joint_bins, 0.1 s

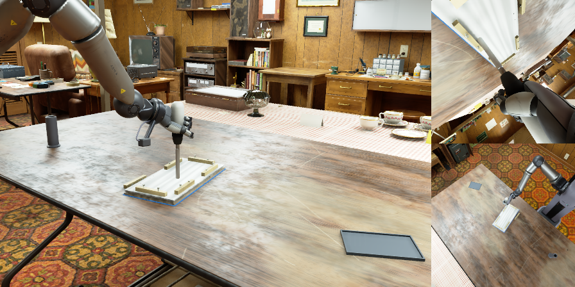R joints 160 49 -25 114 -27 34 -120, 506 -457 179, 63 -75 -21, 65 65 -38, 0, tips 31 55 85, 17 30 60, 5 28 61, -7 28 60. Torso joints 728. Base. Camera -295 -1114 438, 77 58 -27, 60 -80 1

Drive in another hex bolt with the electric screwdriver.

125 116 123 138 134 140 137 0 128 128 128 128 128 128 128 128 128 128 128 128 128 128 128 128
